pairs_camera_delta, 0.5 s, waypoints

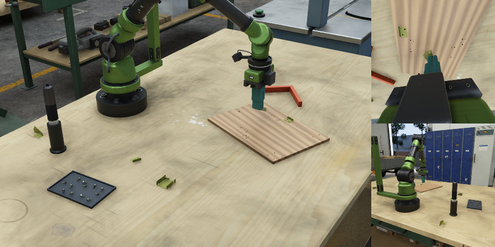R 219 -57 1488, 3 88 48, -60 40 -69, 0. Camera 1503, -2 -88 -48

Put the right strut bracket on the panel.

position x=-39 y=+47 z=-46 rotation rx=+0.4 ry=+16.3 rz=+9.5
